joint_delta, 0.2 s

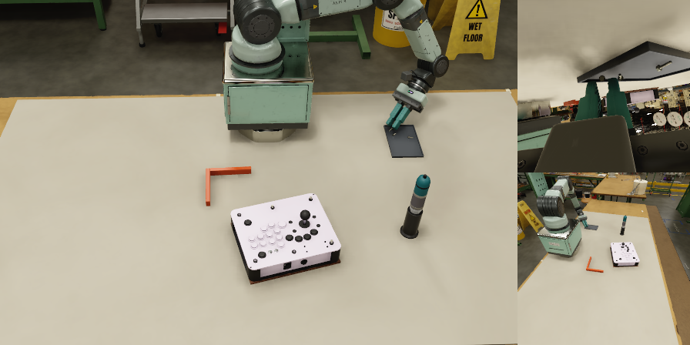R joints -101 77 -5 73 -23 76 -21, 43 396 26, 54 -57 -62, 72 69 0, 12. Camera 1419 -57 1168, -71 2 -70, 2 100 0

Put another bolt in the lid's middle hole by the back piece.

R499503501497500500501500
